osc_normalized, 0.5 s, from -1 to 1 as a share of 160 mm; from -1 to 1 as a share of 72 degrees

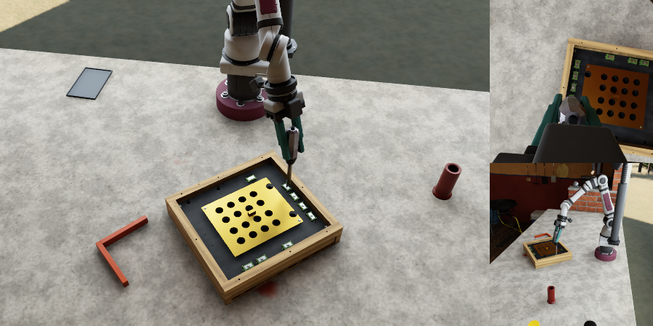R 362 166 182, 23 25 -94, 70 -72 -2, 29. Camera 1135 169 966, -67 -10 -73, -15 99 0

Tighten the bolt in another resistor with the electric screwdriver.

[0.010, -0.012, -0.019, 0.000, 0.000, 0.000, 1.00]
